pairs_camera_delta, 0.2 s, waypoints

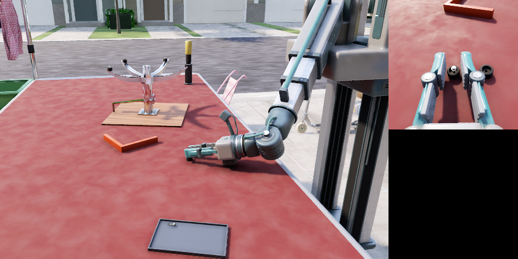R -7 64 1016, -92 12 37, 33 -26 91, 20. Base. Camera 456, 0 -93 -36

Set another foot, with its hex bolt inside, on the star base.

position x=+5 y=-8 z=-5
